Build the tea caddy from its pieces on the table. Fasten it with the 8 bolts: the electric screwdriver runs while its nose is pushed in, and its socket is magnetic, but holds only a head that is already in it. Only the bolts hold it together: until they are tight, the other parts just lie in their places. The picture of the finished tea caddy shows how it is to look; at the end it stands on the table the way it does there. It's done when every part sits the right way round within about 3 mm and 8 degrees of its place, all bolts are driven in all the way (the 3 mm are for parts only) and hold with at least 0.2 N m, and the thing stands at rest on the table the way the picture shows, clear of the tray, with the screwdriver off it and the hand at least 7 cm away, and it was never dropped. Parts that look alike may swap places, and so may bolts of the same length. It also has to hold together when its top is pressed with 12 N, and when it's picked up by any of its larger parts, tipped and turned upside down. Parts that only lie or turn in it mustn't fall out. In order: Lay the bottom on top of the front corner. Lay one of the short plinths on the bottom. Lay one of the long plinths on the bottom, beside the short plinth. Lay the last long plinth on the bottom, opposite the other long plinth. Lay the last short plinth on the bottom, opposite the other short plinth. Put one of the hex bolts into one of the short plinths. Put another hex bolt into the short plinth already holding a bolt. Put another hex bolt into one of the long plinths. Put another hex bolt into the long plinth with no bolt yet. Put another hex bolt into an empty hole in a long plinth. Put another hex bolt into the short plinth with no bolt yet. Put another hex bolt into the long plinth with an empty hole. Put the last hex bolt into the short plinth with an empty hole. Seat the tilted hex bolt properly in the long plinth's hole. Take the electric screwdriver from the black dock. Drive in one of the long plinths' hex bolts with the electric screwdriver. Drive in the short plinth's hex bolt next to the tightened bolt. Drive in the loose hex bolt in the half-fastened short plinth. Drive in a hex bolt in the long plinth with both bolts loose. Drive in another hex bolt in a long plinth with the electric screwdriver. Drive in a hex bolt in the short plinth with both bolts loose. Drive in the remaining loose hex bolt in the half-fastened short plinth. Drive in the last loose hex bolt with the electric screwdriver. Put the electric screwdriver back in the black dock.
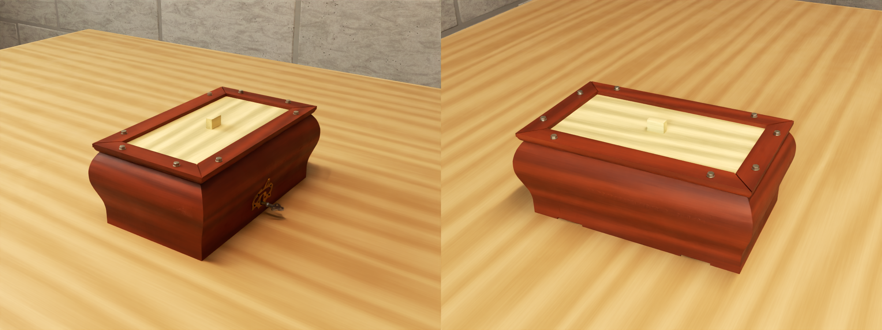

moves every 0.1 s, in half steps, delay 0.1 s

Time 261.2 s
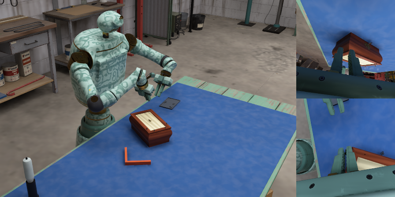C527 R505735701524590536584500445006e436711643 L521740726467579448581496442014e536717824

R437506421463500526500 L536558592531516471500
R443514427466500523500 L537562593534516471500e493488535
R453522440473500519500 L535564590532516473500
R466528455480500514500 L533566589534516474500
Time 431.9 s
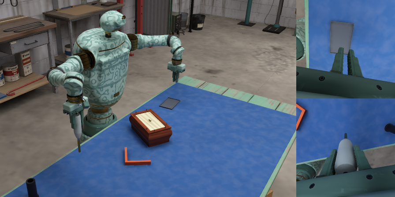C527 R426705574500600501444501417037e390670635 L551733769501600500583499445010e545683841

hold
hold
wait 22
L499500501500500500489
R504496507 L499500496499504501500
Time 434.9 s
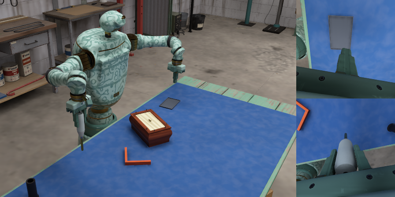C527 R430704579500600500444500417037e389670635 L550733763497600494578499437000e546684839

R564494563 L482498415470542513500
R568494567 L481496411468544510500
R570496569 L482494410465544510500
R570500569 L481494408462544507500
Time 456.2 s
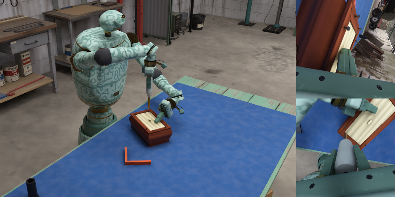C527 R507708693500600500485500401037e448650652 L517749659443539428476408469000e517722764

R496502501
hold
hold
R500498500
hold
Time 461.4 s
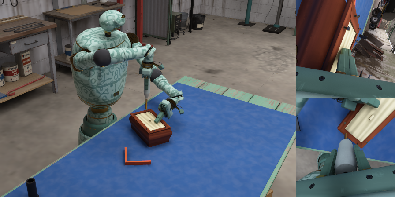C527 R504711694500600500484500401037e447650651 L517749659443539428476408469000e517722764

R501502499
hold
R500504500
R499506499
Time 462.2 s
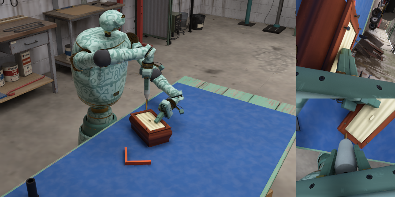C527 R504712694500600501484501401037e447651651 L517749659443539428476408469000e517722764

R500510497
hold
hold
hold
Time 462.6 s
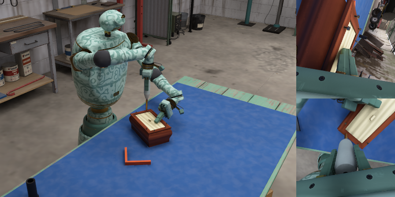C527 R504713694500600501484501401037e447652651 L517749659443539428476408469000e517722764

hold
hold
hold
hold
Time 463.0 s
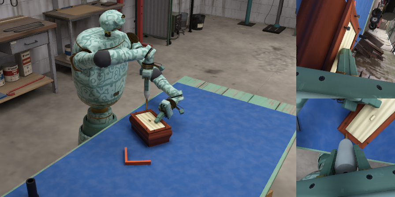C527 R504713694500600501484501401037e447652651 L517749659443539428476408469000e517722764

hold
hold
hold
hold
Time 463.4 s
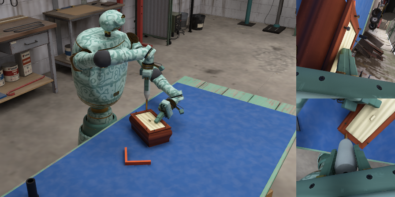C527 R504713694500600501484501401037e447652651 L517749659443539428476408469000e517722764

hold
hold
hold
hold
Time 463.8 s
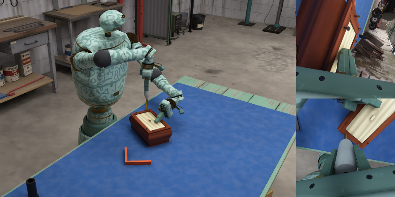C527 R504713694500600501484501401037e447652651 L517749659443539428476408469000e517722764

hold
R499506499
hold
hold
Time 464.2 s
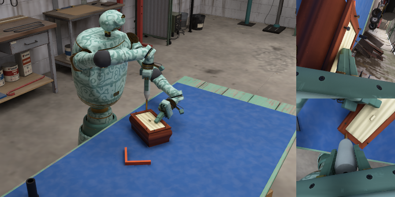C527 R504713694500600501484501401037e447652651 L517749659443539428476408469000e517722764

R501506499
hold
R499506499
R499506499
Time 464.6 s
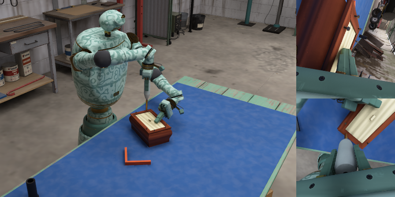C527 R504713694500600501484501401037e447652651 L517749659443539428476408469000e517722764

hold
hold
R500508497
hold
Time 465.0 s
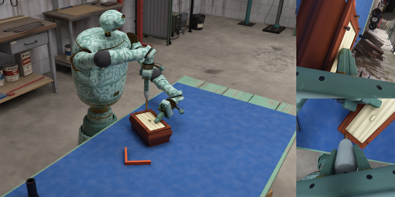C527 R504713694500600501484501401037e447652651 L517749659443539428476408469000e517722764

hold
hold
hold
hold
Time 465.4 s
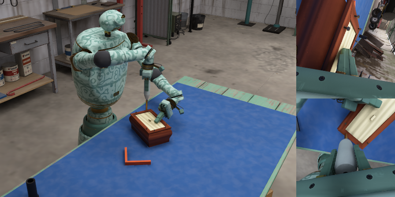C527 R504713694500600501484501401037e447652650 L517749659443539428476408469000e517722764

hold
hold
R499506499
hold
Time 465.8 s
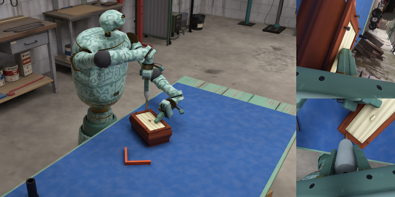C527 R504713694500600501484501401037e447652650 L517749659443539428476408469000e517722764

hold
hold
hold
R501508499
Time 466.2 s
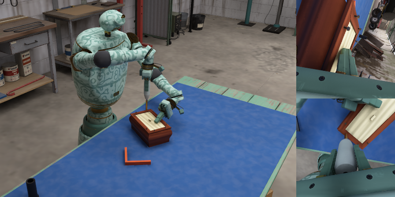C527 R504714694500600501484501401037e447652650 L517749659443539428476408469000e517722764

hold
R499506499
hold
hold
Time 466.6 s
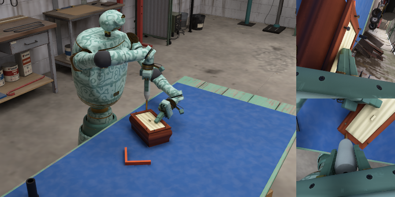C527 R504714694500600501484501401037e447652651 L517749659443539428476408469000e517722764

hold
hold
hold
R500508497
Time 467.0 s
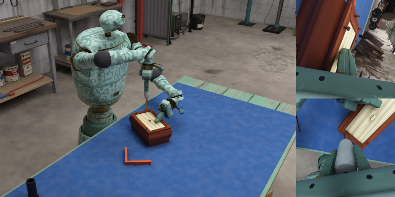C527 R504714694500600501484501401037e447652650 L517749659443539428476408469000e517722764

hold
hold
hold
hold
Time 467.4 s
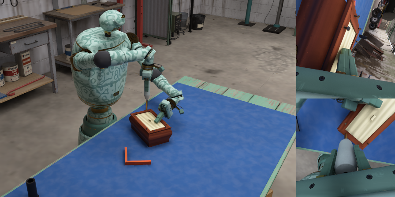C527 R504714694500600501484501401037e447652650 L517749659443539428476408469000e517722764

hold
hold
hold
hold
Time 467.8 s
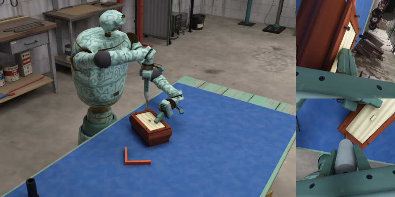C527 R504714694500600501485501401037e447652650 L517749659443539428476408469000e517722764

hold
Re500470514
hold
hold
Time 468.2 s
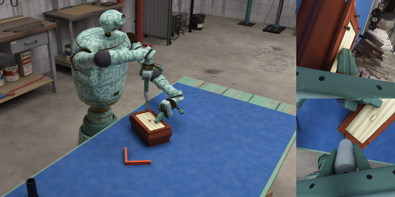C527 R504714694500600501484501401037e447650651 L517749659443539428476408469000e517721764

hold
hold
hold
hold
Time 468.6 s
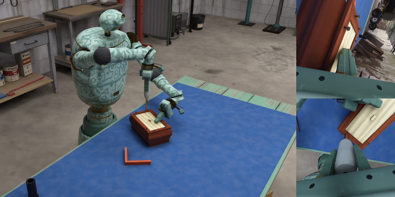C527 R504714694500600501484501401037e447648652 L517749659443539428476408469000e517721764

hold
hold
hold
hold
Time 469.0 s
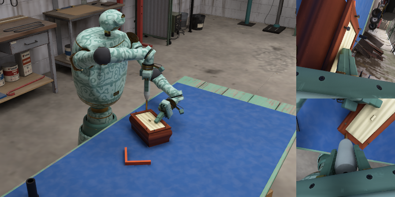C527 R504714694500600501484501401037e447648652 L517749659443539428476408469000e517721764

hold
hold
hold
hold
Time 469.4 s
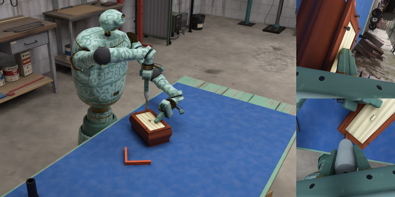C527 R504714694500600501484501401037e447648652 L517749659443539428476408469000e517721764

hold
hold
hold
hold
